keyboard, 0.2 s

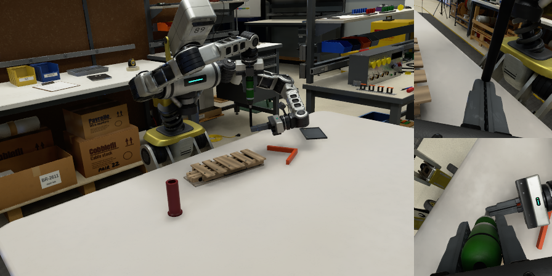R 155 362 1573, 2 97 26, 100 0 -6, 31. L 165 537 1566, -99 16 1, 1 0 100, 1. Base. Camera 1398, -2 34 94, 100 7 0

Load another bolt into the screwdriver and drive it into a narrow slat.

R> x10 L> x1
